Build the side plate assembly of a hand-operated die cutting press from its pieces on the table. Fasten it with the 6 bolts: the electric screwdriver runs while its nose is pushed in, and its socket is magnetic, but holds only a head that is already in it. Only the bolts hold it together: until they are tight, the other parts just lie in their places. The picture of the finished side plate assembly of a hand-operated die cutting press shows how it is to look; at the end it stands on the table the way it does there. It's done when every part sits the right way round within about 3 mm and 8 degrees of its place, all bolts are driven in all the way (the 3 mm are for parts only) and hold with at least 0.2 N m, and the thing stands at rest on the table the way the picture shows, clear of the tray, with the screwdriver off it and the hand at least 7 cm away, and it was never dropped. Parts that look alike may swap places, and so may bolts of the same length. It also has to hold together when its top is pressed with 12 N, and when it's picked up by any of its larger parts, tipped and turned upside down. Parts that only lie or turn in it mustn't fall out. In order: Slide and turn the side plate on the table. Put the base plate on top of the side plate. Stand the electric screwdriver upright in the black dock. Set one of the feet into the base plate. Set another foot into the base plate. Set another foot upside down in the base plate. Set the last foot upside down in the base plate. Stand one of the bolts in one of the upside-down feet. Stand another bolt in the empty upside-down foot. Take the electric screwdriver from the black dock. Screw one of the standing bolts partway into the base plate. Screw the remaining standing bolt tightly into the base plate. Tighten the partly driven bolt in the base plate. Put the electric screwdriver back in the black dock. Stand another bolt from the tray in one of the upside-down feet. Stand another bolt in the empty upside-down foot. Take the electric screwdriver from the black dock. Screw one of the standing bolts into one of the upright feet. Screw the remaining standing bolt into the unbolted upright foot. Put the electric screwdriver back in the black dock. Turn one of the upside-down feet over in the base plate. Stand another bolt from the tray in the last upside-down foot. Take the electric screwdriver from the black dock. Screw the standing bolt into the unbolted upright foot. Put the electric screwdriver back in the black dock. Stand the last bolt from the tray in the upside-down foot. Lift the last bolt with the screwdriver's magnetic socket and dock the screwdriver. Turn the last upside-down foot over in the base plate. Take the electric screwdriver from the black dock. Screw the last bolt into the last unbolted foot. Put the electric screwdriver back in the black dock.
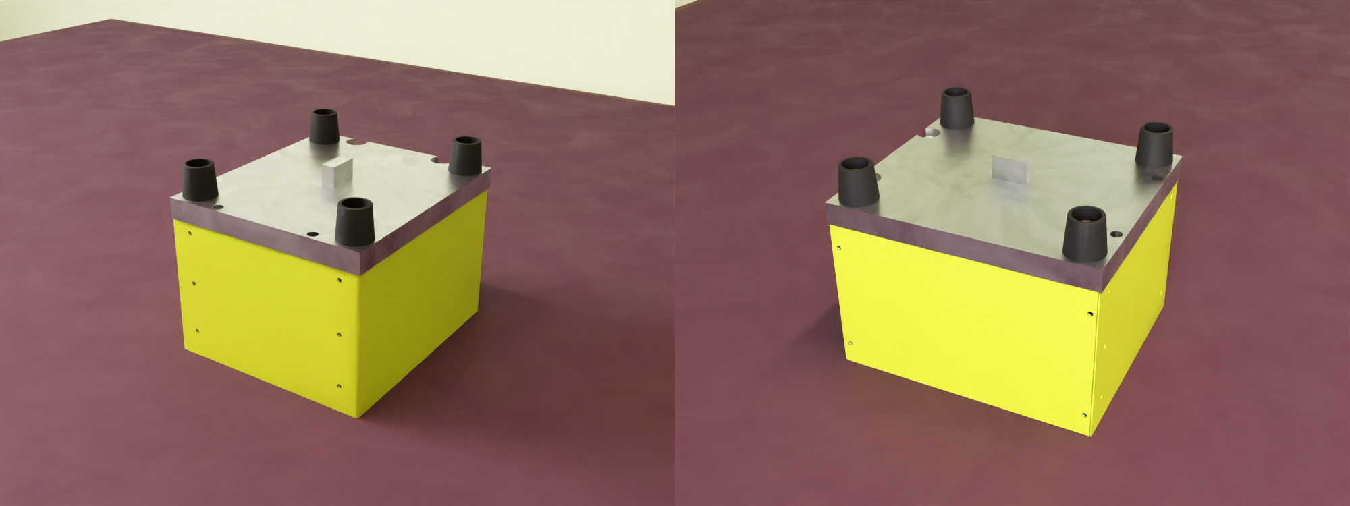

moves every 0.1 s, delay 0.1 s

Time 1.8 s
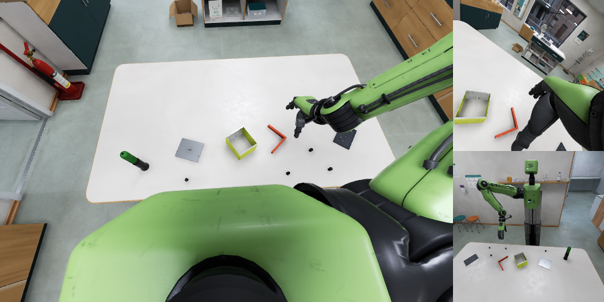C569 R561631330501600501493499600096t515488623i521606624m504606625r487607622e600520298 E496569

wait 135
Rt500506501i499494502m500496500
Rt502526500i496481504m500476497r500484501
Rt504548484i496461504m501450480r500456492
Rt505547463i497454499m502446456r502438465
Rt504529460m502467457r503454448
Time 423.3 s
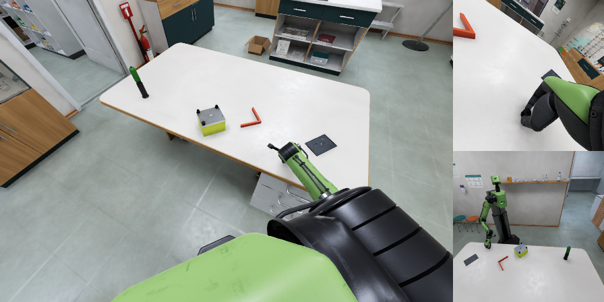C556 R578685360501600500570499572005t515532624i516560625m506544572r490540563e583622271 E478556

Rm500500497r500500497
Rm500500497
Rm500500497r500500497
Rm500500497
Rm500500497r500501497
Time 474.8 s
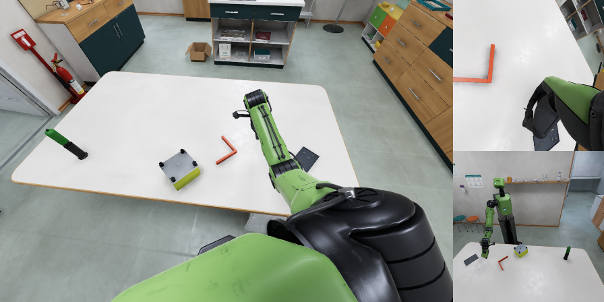C556 R537654370527583452508548587000t518541605i519554607m506544569r490541561e547619305 E478556

R493495501499493501500
R497498501
hold
hold
hold
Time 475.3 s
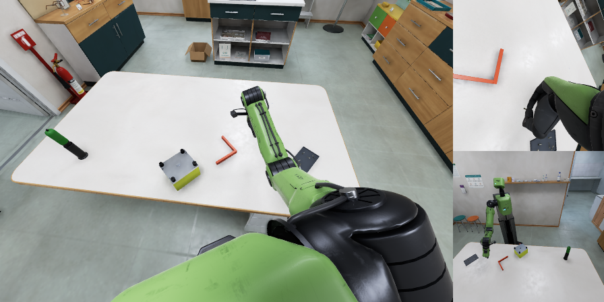C556 R535653371530583453500549587000t518541605i519554607m506544569r490541561e544619307 E478556

B499500502
R496500500500499501500 B492500511
R488499501499497502500 B481500528
R477498501499495504500 B469499546
R470497501500493505500 B461498560
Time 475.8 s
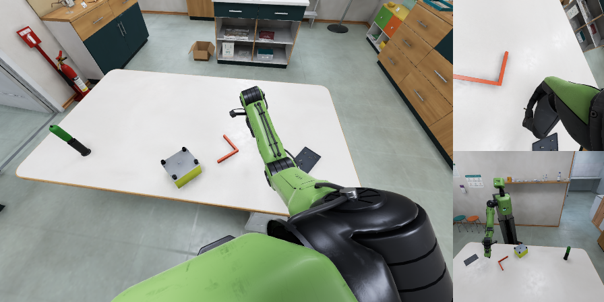C557 R533653370530583453498550587000t518541605i519554607m506544569r490541561e543618306 E478556

R470498501501493505500 B456497566
R479499502500495503500 B456497565
R492500501 B461498557
R505500501500501500500 B469498544
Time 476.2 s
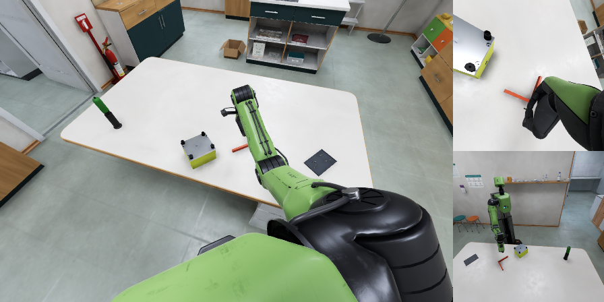C556 R522652373529585455487550586000t518541605i519554607m506544569r490541561e536618308 E478556

R517502500501504498500 B480499529
R526502499501506496500
R530502498500507495500
R526502498499507496500
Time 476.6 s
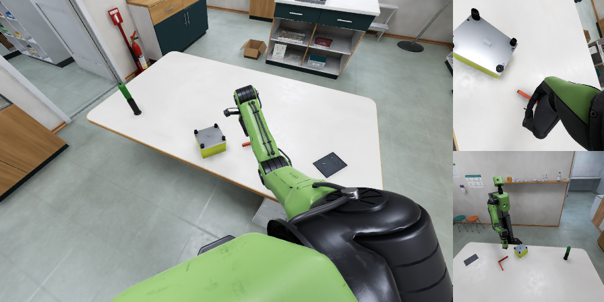C556 R527652372529584455493549587000t518541605i519554607m506544569r490541561e540618308 E478556

R516500498500504497500
R507499498
hold
R500500500
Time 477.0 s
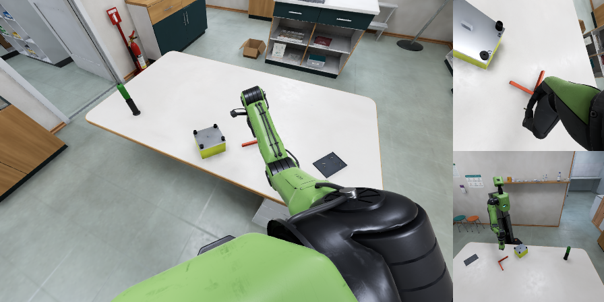C556 R535652371530583453500549587000t518541605i519554607m506544569r490541561e544619307 E478556

hold
hold
hold
hold
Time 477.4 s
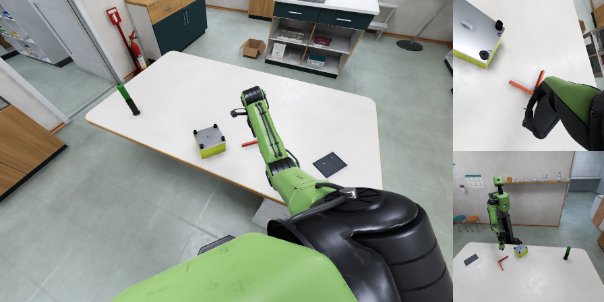C556 R535653371530583453500549587000t518541605i519554607m506544569r490541561e544619306 E478556

R498501501501498500500
R496503502502496501500
R492505502503492501500
R488507503504488502500
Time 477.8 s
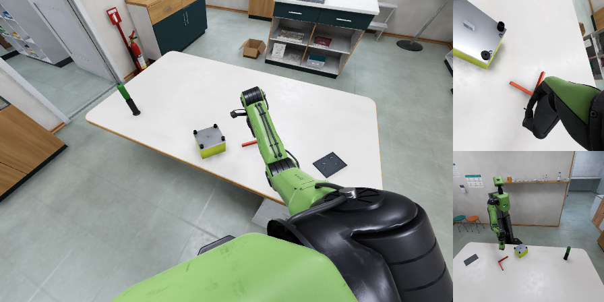C556 R534653371531584455497548588000t518541605i519554607m506544569r490541561e544619306 E478556

R486508504506485502500
R485508505507484502500
R484508505507484502500
R483508504507484501500
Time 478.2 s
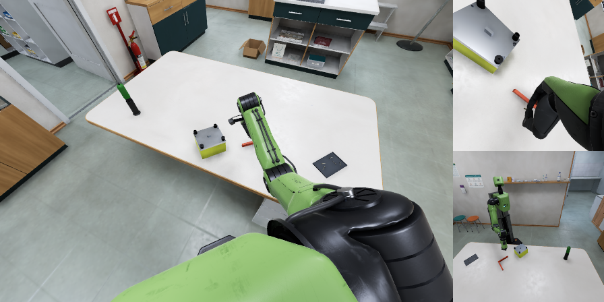C556 R529656374537587469478541589000t518541605i519554607m506544569r490541561e542622302 E478556

R483508504508484501500
R483506504509484501500
R483505504509485501500
R482504503509485501500
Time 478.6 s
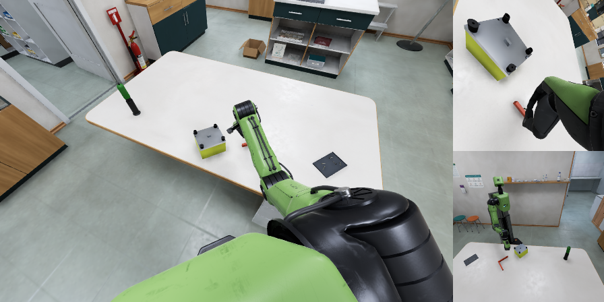C556 R522660376541590489457530585000t518541605i519554607m506544569r490541561e540625297 E478556

R481503503509485500500
R481500504509485500500
R481500502510486500500
R482499501511486499500
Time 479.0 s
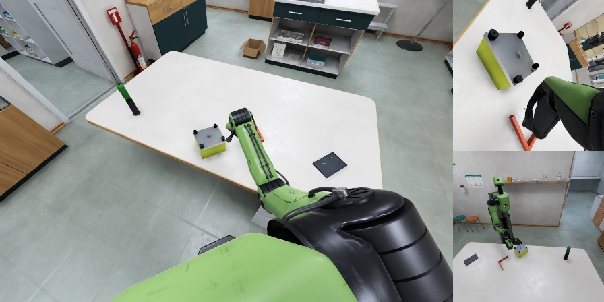C556 R514661379541590510439520577000t518541605i519554607m506544569r490541561e537628292 E478556

R483498500511486499500
R482496502512487499500
R482496501512487498500
R483494500512488498500
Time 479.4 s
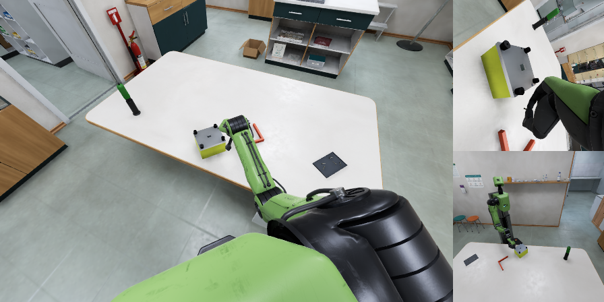C556 R507659380538586533425509565000t518541605i519554607m506544569r490541561e535631286 E478556

R485494499512489498500
R486493499512490498500
R489495499509493498500
R493496499506496499500
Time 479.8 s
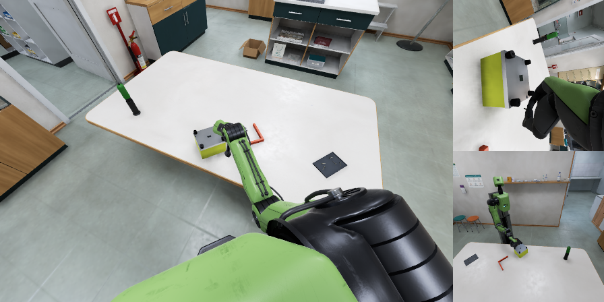C556 R500656381534577553415501552000t518541605i519554607m506544569r490541561e533633280 E478556

R497498499503498500500
hold
hold
hold
